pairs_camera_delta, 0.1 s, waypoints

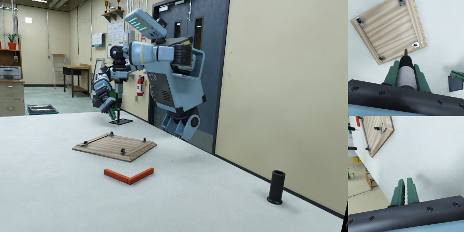R -378 10 1585, 45 80 -40, -70 60 40, 7. L -279 -104 1278, -5 98 21, -55 -20 81, 31. Base. Camera 419, 6 -98 -20

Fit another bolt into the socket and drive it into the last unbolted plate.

R: position x=-3 y=-5 z=+33 rotation rx=+21.9 ry=+23.3 rz=+1.2 grip=+1 | L: position x=+29 y=+20 z=-67 rotation rx=+0.0 ry=-0.4 rz=+0.0 grip=-31 | base forward=+0 left=+0 turn_left=+0.0
